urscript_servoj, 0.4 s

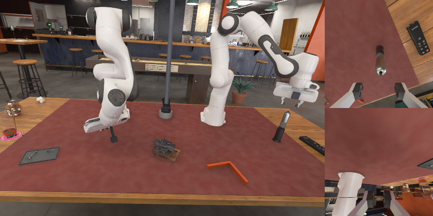R joints 8 9 3 139 -17 67 -14, 425 -336 136, -48 -36 -80, 60 -80 0, 17. L joints -52 -18 -6 150 -3 48 94, 273 708 257, -1 0 -100, 50 87 0, 55. Camera 1167 -93 597, -91 5 -41, 3 100 6
servoj([0.1318, 0.1541, 0.0563, 2.4282, -0.3042, 1.1716, -0.2409]) # right
rq_move(202) # right
servoj([-0.9110, -0.3169, -0.1104, 2.6212, -0.0515, 0.8365, 1.6374]) # left
rq_move(81) # left

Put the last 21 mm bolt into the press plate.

servoj([-0.0045, 0.1129, -0.0602, 2.4567, -0.0877, 1.0315, -0.1183]) # right
servoj([-0.9112, -0.3173, -0.1098, 2.6215, -0.0525, 0.8362, 1.6388]) # left
